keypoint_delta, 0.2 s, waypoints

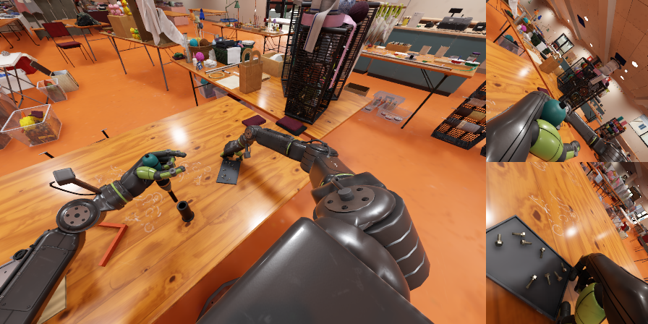R -55 617 593, 2 99 14, -99 0 13, 22, tips 14 22 106, 16 73 108, 6 44 74, -10 40 66, -22 39 60. L -165 311 293, 98 -1 18, 18 0 -98, 20, tips 15 -22 125, 15 -71 126, 6 -44 74, -9 -36 71, -22 -33 69. Base. Head -40 46. Camera 617, 0 73 69, 100 0 0

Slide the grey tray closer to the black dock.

R494501482498501500498501496t505499500i500499499m500500499l500500499 L500498499498502504500502495t500499499i500500500m500499498r500491491l500493483 B500500500 E501500
